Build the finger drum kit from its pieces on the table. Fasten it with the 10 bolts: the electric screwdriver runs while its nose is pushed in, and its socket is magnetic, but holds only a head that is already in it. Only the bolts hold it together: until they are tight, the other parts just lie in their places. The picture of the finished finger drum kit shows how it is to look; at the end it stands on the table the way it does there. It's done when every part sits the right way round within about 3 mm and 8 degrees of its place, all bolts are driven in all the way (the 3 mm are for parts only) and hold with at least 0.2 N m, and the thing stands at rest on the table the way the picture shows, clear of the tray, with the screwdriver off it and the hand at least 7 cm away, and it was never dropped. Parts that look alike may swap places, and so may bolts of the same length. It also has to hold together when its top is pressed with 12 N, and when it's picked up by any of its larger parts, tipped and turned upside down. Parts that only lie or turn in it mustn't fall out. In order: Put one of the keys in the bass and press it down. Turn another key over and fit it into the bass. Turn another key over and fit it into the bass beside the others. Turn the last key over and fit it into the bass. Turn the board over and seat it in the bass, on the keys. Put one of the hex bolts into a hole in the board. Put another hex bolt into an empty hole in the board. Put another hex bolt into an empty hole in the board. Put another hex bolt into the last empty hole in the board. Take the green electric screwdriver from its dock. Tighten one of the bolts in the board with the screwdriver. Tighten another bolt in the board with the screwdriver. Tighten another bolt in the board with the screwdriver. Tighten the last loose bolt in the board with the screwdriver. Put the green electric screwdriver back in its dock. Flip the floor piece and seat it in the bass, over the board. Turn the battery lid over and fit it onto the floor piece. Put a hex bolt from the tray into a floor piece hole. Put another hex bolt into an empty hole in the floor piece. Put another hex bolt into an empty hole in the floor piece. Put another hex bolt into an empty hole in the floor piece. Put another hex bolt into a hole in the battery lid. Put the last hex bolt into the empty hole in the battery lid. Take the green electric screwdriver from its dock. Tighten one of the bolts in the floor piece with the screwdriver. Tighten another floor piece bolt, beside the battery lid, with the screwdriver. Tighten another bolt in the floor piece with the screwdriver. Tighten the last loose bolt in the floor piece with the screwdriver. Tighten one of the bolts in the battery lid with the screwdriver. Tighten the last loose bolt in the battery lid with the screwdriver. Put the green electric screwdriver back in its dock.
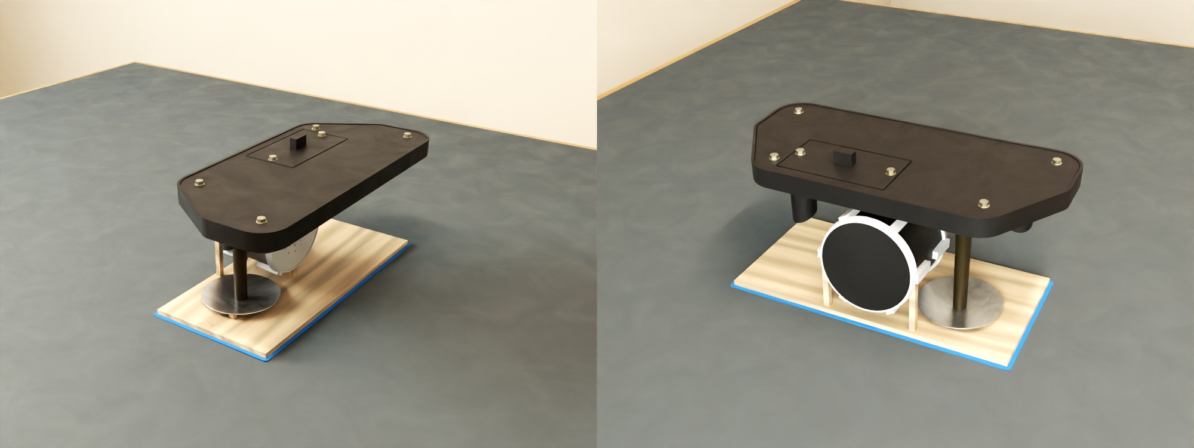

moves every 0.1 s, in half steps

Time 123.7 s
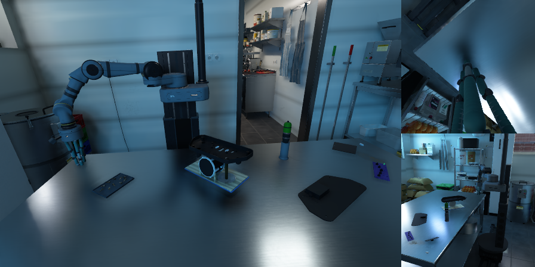C522 R330624481501600500599499517025e367508500

hold
hold
hold
hold
R500500500500500500491
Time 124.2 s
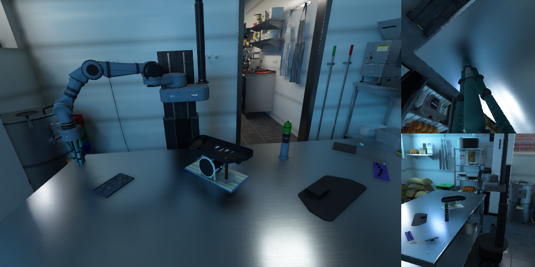C522 R330624481501600500599499517018e367508500

R500498500
hold
R500498500
hold
hold
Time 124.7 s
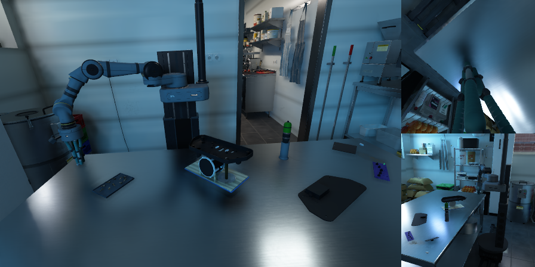C522 R330624481501600500599499517014e367508500

R500500500500500500490
hold
hold
hold
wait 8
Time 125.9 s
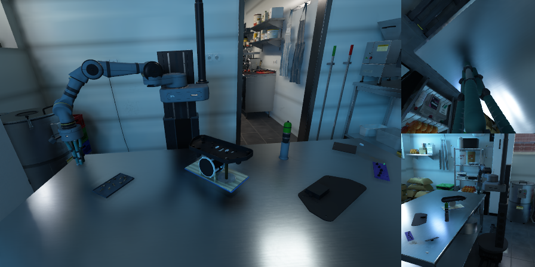C522 R330624481501600500599499517013e367508500

R500494500
R500474500500498500500
R510456500500492500500
R538448497502484500500
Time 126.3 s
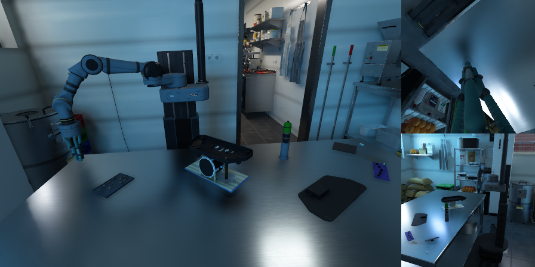C522 R332617481500600499598500521013e368502500

R564450492502476500500
R582456490502470500500
R594464490502466498500
R598472489502464498500
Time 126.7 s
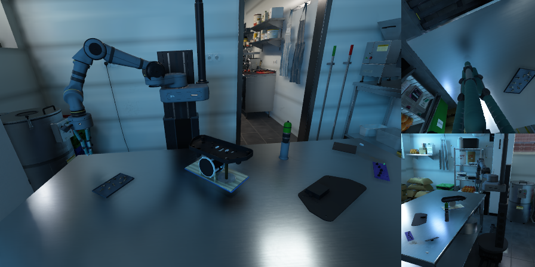C522 R350608479499600500590501544013e377486496

R597478487502462498500
R599480487502460498500
R601480486502460498500
R603482486502458498500
